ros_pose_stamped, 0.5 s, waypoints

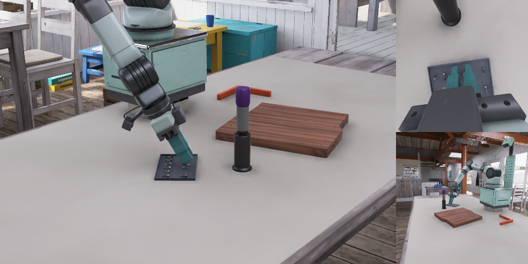R 385 -294 38, 35 31 -89, 65 -76 0, 13. Camera 1287 -1265 583, -62 70 -34, 75 66 -1
pose: {position: {x: 0.3852, y: -0.2938, z: 0.0383}, orientation: {x: -0.911, y: -0.336, z: -0.224, w: 0.085}}
gripper: {position: 0.0131}

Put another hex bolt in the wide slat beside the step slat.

pose: {position: {x: 0.3795, y: -0.2991, z: 0.0211}, orientation: {x: -0.839, y: -0.311, z: -0.420, w: 0.152}}
